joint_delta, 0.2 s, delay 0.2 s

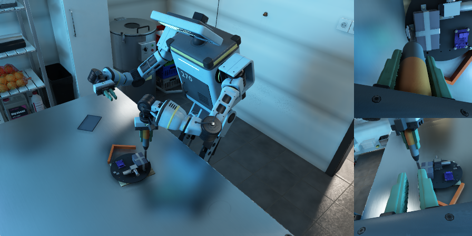R joints 55 26 -8 86 107 -89 116, 530 -175 255, 0 98 -19, 100 0 0, 16. L joints 88 26 -64 94 67 -104 -61, 525 130 170, 4 0 -100, 86 -50 4, 34. Torso joints 445. Base. Camera 1127 1029 1113, -53 -60 -60, -77 64 5

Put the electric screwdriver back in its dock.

R501501500502500500502500 L531510471503530516512466 T499 B500500500
